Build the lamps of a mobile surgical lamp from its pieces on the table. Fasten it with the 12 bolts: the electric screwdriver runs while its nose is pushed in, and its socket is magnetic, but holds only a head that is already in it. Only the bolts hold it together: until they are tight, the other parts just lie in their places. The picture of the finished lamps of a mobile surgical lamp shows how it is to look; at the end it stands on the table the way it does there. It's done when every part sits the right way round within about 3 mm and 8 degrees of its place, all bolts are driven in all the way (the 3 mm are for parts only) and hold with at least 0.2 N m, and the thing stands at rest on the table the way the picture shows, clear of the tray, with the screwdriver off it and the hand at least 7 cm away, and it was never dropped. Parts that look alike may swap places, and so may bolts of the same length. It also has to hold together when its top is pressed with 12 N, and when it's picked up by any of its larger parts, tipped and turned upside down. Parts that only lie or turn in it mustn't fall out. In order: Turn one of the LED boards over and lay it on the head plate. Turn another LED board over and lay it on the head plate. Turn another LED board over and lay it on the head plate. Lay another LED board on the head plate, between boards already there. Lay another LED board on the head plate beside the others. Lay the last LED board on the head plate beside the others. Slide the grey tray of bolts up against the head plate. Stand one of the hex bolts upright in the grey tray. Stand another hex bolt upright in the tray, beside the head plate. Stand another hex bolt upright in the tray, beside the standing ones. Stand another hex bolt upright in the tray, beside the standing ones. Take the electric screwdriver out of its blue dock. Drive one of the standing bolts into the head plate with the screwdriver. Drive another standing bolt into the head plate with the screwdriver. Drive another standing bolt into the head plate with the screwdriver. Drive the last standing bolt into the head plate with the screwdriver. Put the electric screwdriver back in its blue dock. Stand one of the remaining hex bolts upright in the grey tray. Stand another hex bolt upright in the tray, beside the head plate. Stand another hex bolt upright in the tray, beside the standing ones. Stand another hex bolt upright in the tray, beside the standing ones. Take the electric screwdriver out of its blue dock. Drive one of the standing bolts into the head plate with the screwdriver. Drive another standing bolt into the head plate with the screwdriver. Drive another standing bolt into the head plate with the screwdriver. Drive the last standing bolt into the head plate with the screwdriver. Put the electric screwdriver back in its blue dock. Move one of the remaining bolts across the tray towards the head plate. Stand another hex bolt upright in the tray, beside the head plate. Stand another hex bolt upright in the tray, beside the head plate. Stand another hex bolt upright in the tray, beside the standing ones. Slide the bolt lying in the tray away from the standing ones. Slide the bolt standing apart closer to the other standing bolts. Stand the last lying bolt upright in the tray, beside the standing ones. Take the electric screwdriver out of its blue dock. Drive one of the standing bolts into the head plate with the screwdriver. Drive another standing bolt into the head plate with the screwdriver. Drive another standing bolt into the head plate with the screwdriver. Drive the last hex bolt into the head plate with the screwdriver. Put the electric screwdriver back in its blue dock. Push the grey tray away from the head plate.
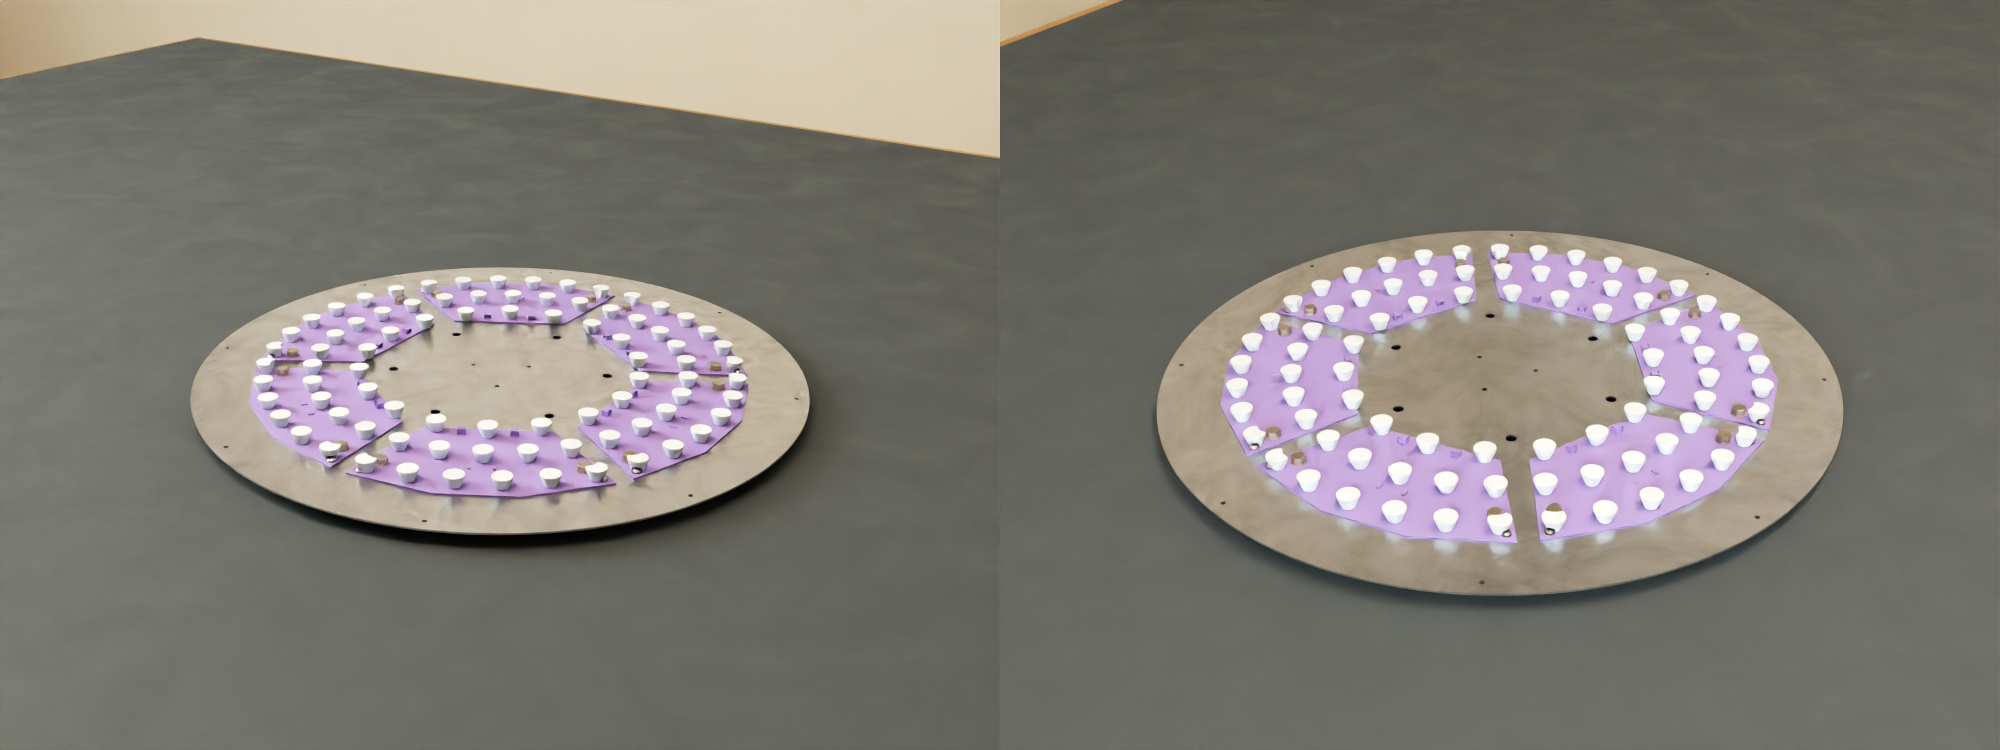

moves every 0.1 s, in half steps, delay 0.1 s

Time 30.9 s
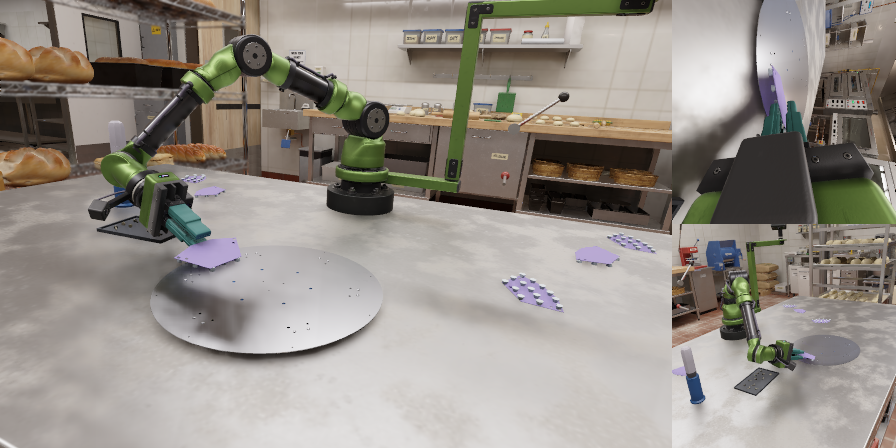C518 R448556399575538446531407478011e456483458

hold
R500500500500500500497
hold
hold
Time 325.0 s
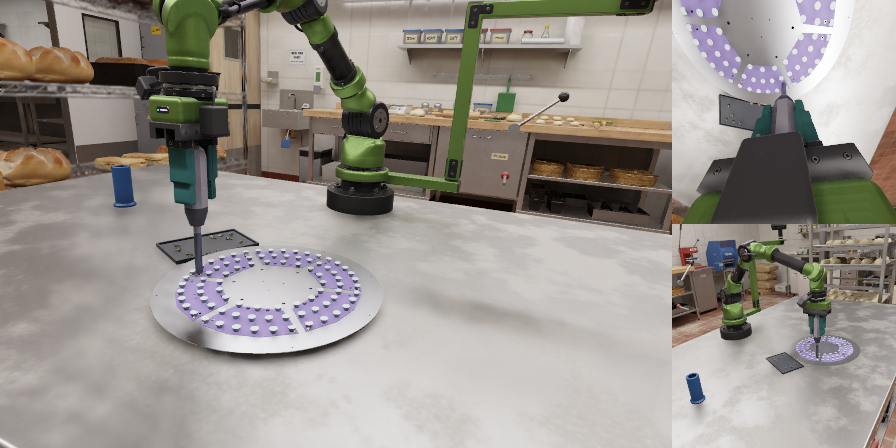C518 R452535383500600500462499407030e482458452

hold
hold
hold
hold
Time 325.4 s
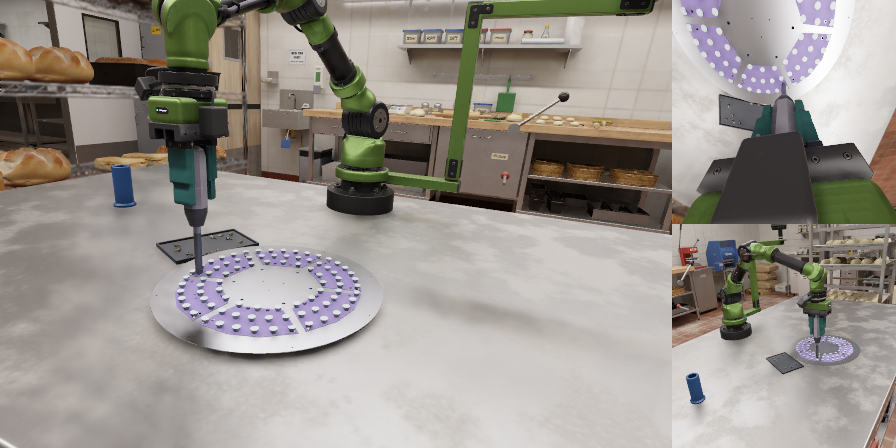C518 R452535383500600499462499407030e481458452

R498508501
hold
hold
R500508500
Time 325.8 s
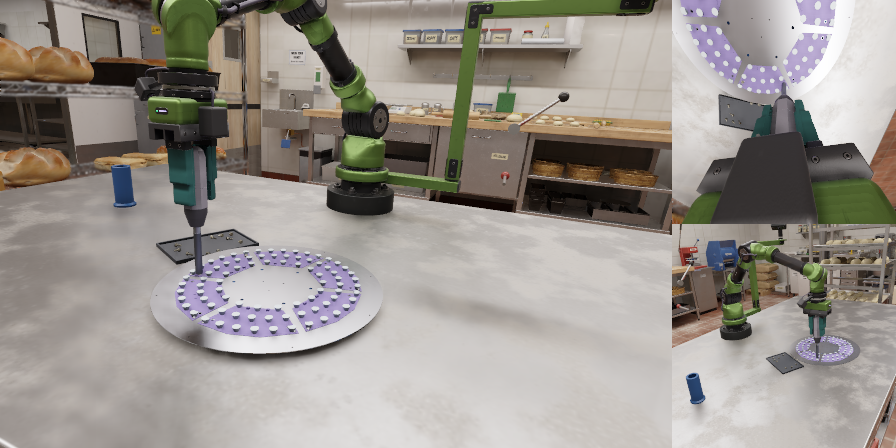C518 R452536383500600500462500407030e481458452

hold
hold
R499508502
hold
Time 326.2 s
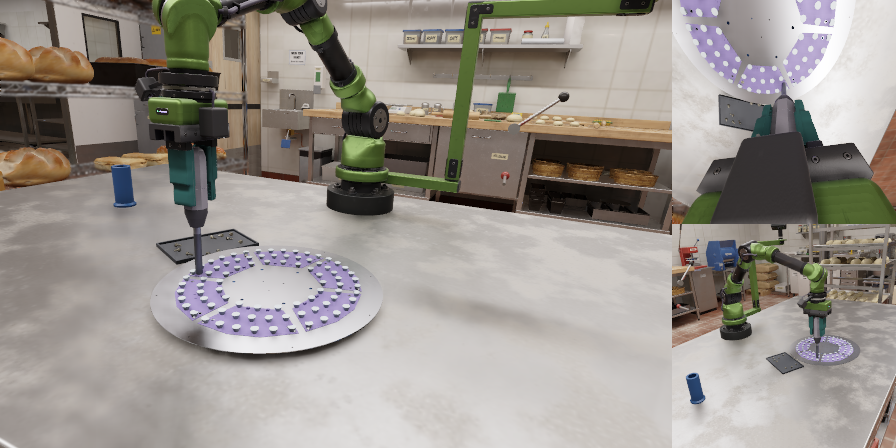C518 R452536383500600500462500407030e482458452

hold
hold
hold
hold
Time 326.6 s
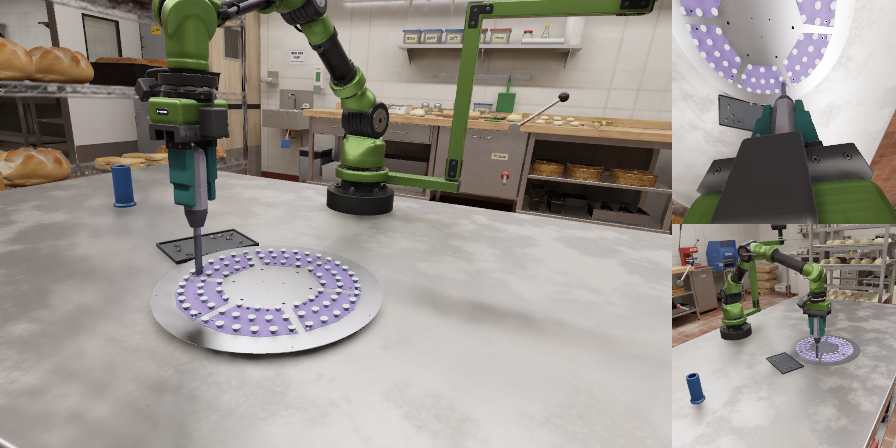C518 R452536383500600499462499407030e481458452

R498510501
hold
hold
hold
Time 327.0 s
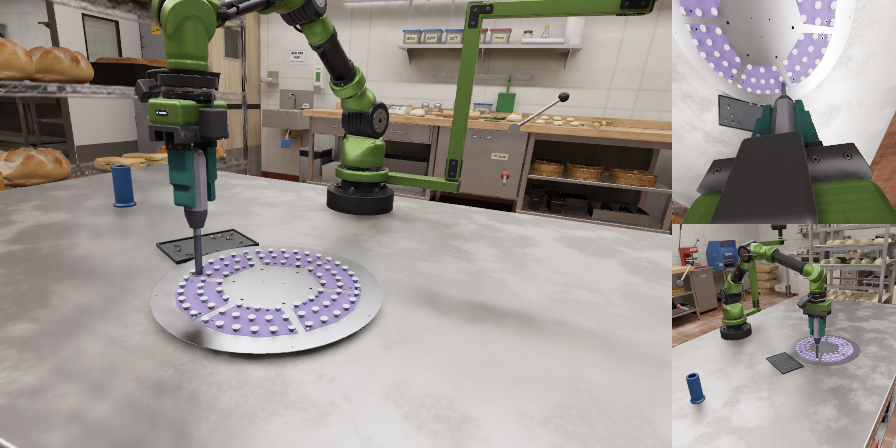C518 R452536383500600499462500407030e481458452

hold
R501508502
hold
hold
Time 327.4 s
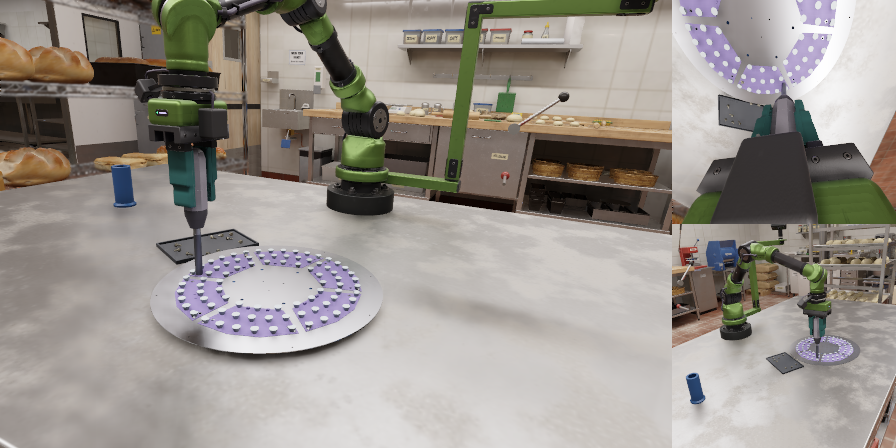C518 R452536383500600499462499407030e481458452

hold
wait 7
R500488500
R499460498
R499458498
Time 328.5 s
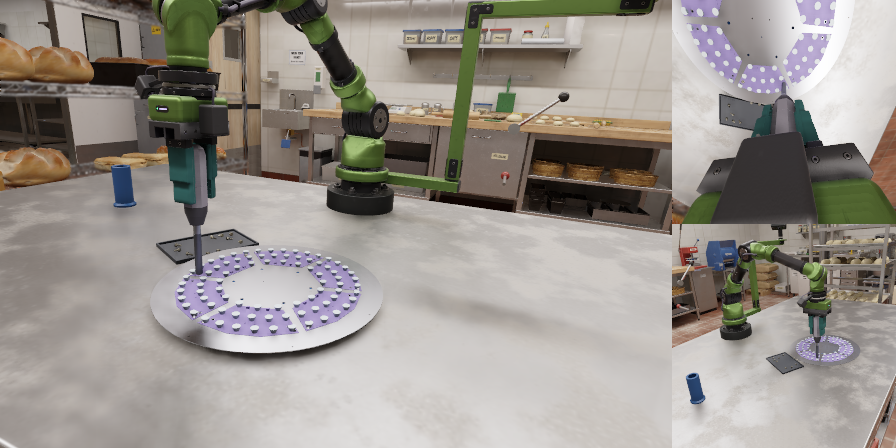C518 R452533383500600500462500407030e482457452

R499474498
hold
hold
hold
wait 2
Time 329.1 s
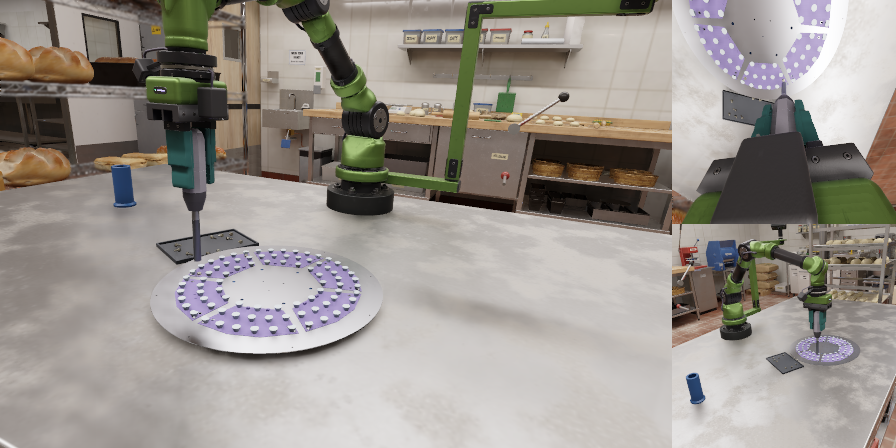C518 R452530382499600500462500407030e483457452

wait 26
R501498502
R498498517499508496500
R498498538498518492500
R494498564495528489500
R491496583491538484500
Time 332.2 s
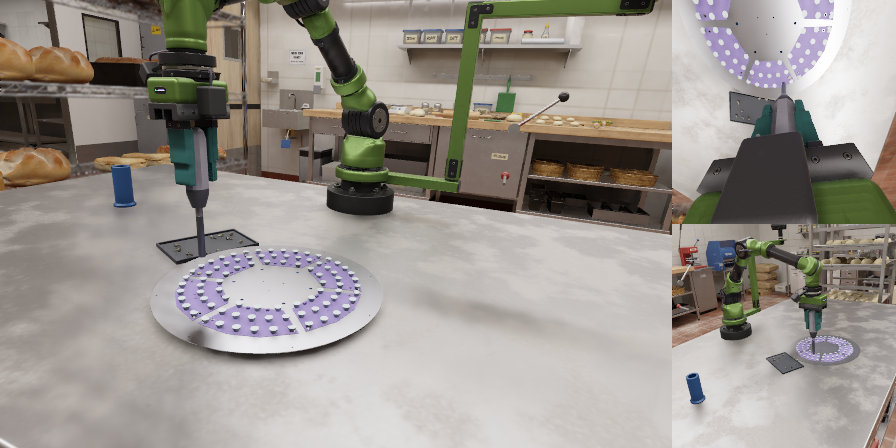C518 R451530390504600497451500413030e482452459

R489498592489542482500
R491500589490542484500
R494510564491532488500
R498520530496516493500
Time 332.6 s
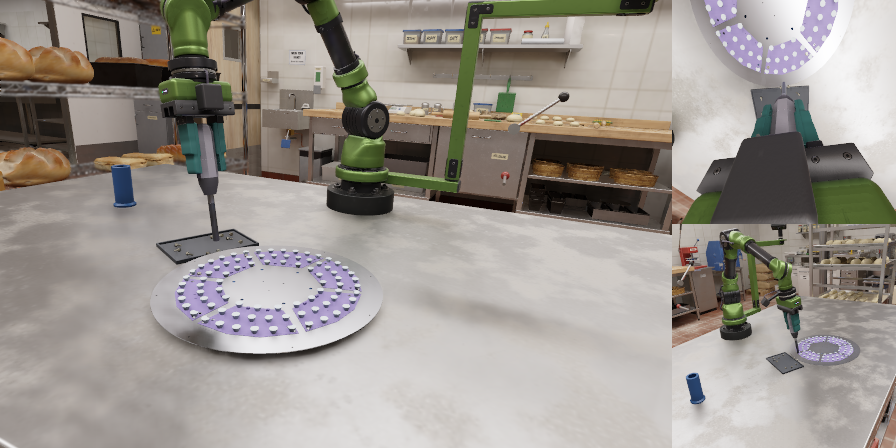C518 R449530407513598487429500430030e484445471

R500518508499506498500
R501508502
hold
hold
